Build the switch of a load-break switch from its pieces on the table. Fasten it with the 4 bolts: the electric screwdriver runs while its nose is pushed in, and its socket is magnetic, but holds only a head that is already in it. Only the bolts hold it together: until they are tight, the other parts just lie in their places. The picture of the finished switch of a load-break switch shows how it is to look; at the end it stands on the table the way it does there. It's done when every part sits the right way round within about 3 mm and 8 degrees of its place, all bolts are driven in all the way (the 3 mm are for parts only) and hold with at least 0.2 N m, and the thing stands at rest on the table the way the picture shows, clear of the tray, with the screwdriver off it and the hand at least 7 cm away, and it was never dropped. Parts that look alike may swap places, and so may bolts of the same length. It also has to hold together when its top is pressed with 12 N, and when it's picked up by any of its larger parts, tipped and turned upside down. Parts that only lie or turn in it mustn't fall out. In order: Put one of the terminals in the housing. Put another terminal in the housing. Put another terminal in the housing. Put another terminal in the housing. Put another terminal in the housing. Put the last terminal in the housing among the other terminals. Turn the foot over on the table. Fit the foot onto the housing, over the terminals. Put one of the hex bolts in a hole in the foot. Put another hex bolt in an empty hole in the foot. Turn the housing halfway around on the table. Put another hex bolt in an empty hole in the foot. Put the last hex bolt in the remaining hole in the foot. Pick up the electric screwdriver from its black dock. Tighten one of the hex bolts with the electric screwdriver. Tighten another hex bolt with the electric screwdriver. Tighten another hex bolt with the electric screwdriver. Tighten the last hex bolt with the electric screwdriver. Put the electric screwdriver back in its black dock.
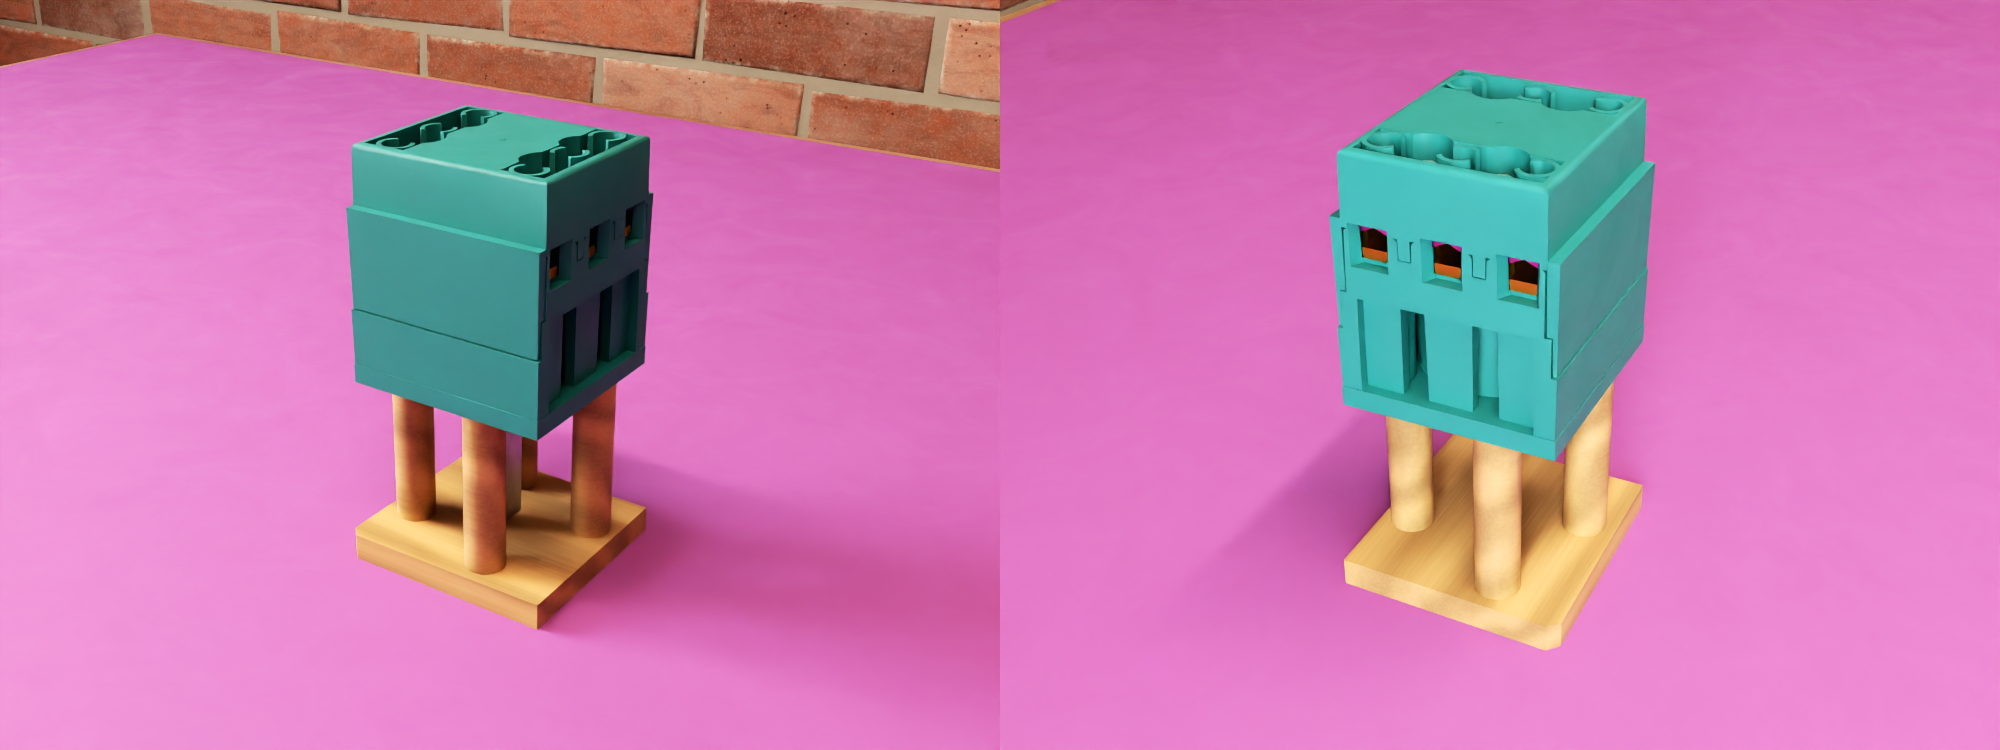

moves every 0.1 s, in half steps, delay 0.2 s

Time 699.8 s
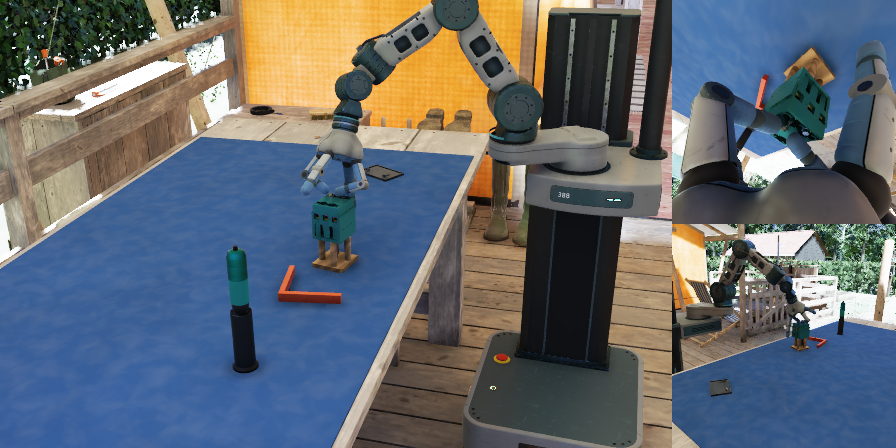C524 R493669671477588459587500451015t500483627i614500647m500517627r383500644e564570707

Rr497500497
hold
hold
Ri501500499
hold
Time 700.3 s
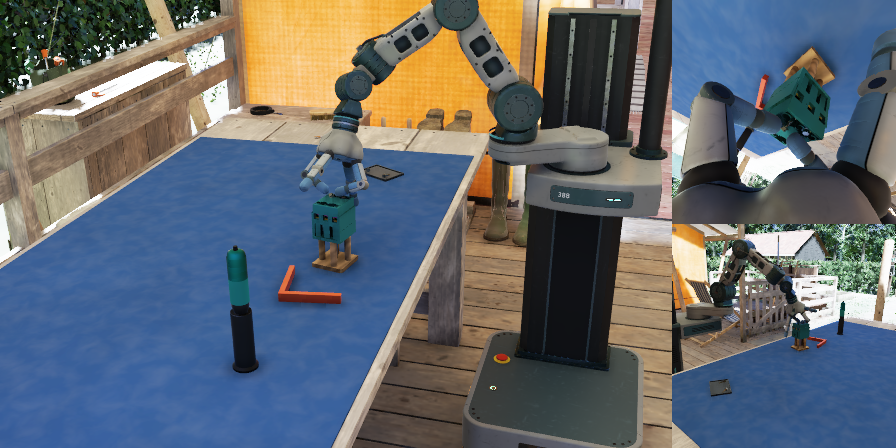C524 R493669671477588459587500451016t500483627i623500638m500518627r376500638e564570707

R502496501
R502488504
R505482503508500496500
R503484499523500487500
R501488491538500480500
R498492489546500475500
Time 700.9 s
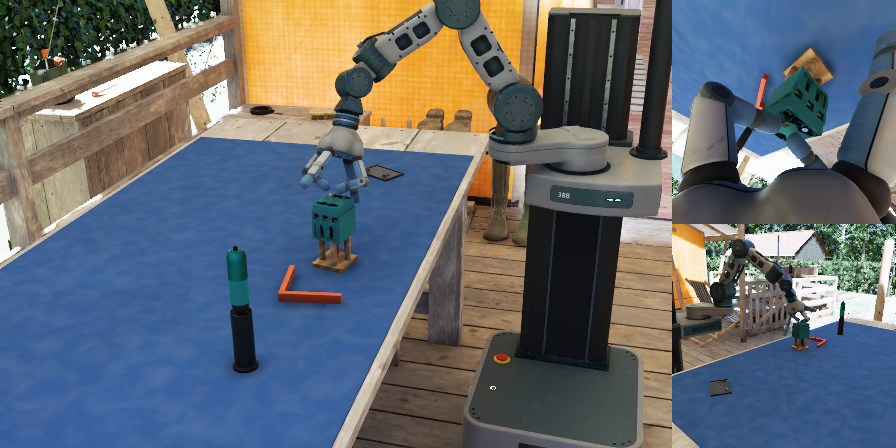C524 R493667672478589461587500451016t500483627i624500638m500518627r376500638e565569707

R498492489547500474500
R500494493539500478500
R502496494529500486500
R502498497
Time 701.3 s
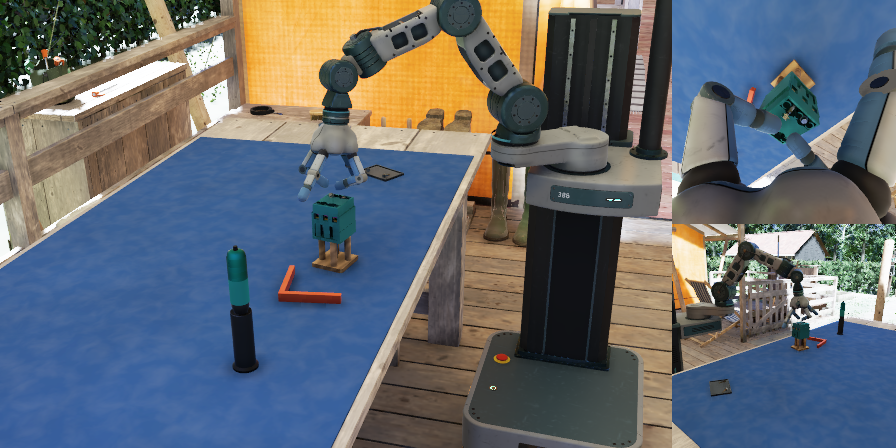C524 R493666671493599488587500451016t500483627i624500638m500518627r376500638e562573696

hold
R500500500
hold
hold
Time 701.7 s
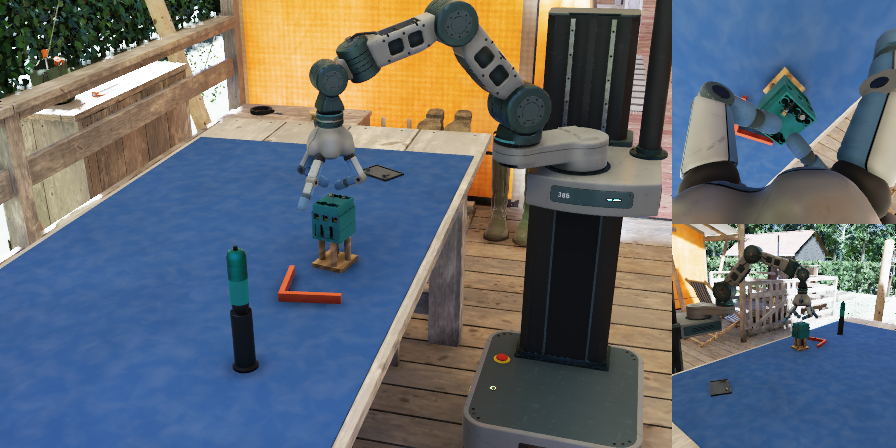C524 R494665671500600500587500451016t500483627i624500638m500518627r376500638e559576690

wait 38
R498508506500506500500
R498518511500514500500
R498522513500514500500
R499520509500510500500
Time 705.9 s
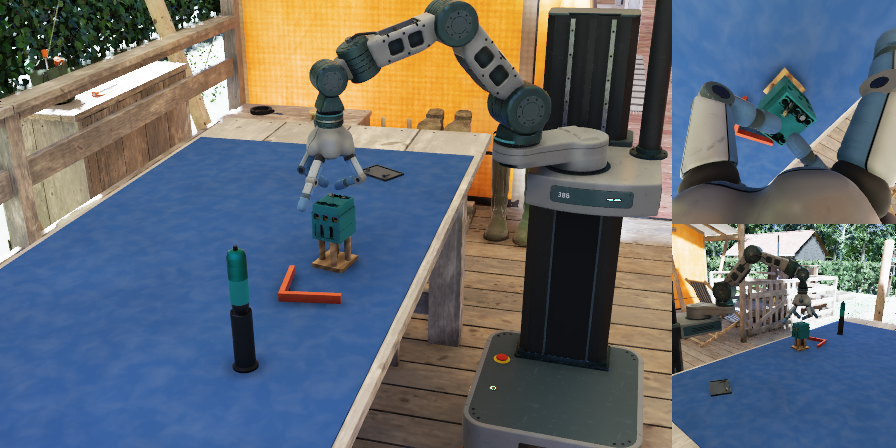C524 R494665671500600500587501450016t500483627i624500638m500518627r376500638e559576690

R499516504
R499514502
hold
hold
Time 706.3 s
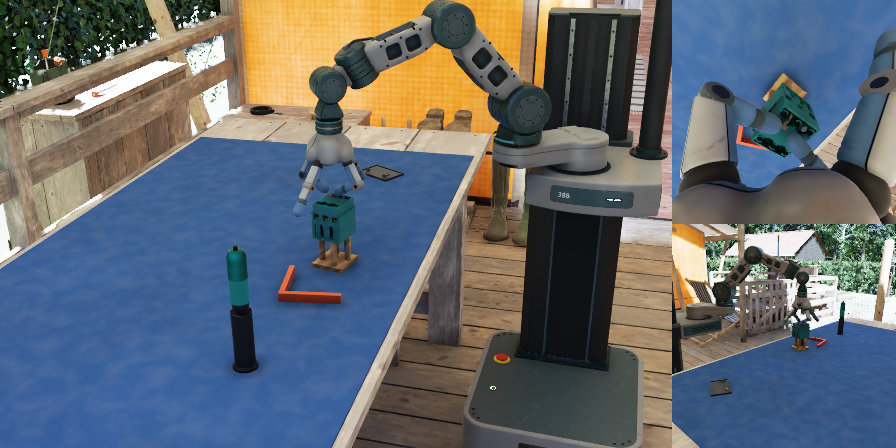C524 R493670673500600500583500444016t500483627i624500638m500518627r376500638e558577690

R500500500
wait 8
Rt500505500m500495500
R501498498
Rm500495500
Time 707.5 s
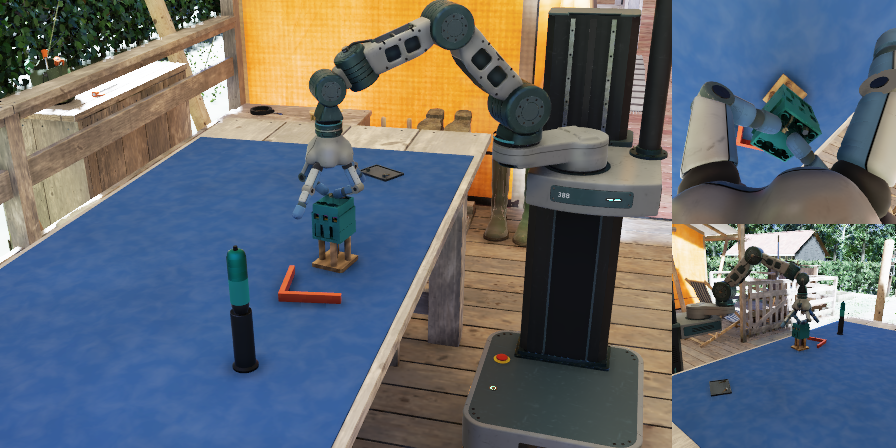C524 R493671673500600500583500444016t500483627i624500638m500518627r376500638e558577690

Rt500505500m500495500
Rm500495500
Rt500505500m500495500
R500500500t500500499i499500501m500498498
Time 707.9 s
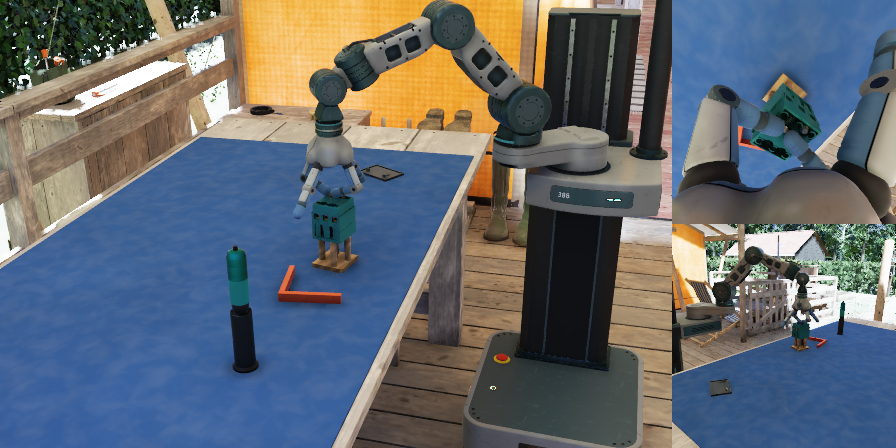C524 R493671673500600500583500444005t500488627i624500638m500512627r376500638e558577690

Rt500501497i497500503m500497495r504500503
Ri494500505r507500506
Rt500503498i493500506m500496497
Ri493500505r507500505
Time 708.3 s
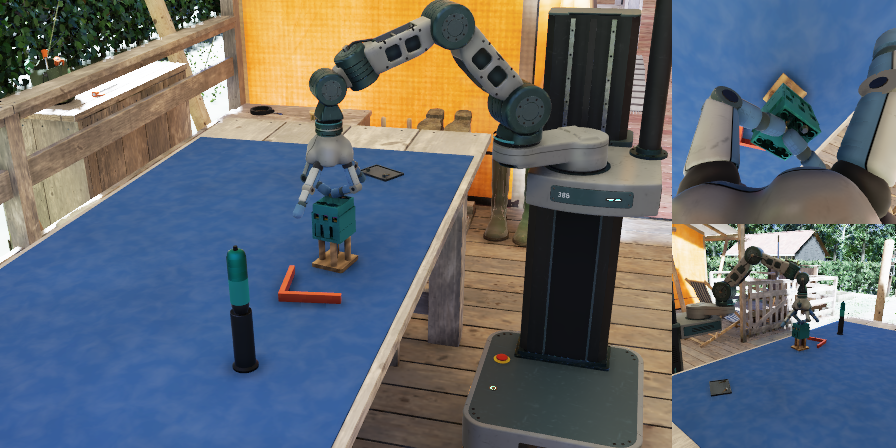C524 R493670673500600500583500444003t500489628i623500639m500511628r377500639e558577690

Ri493500505r507500505
Ri493500505r507500505
Ri494500504r507500505
Ri494500504r507500505
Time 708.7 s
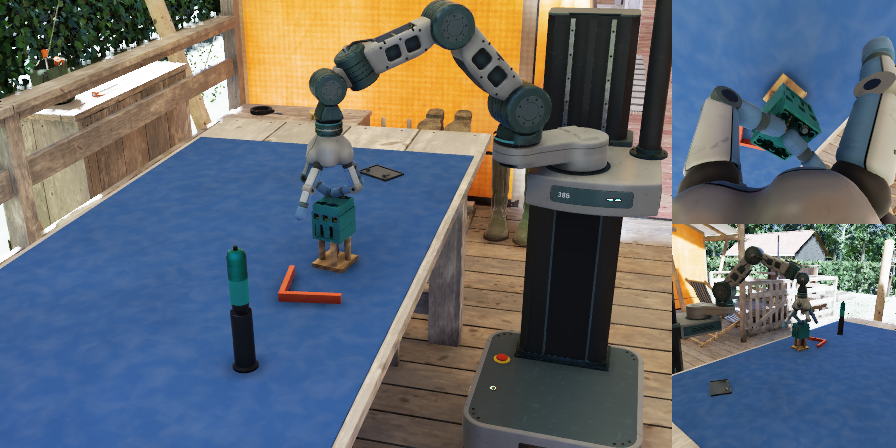C524 R493670673500600500583500444003t500489628i615500645m500511628r386500646e558577690

Ri494500504r507500504
hold
Ri495500503
Ri496500503r502500501
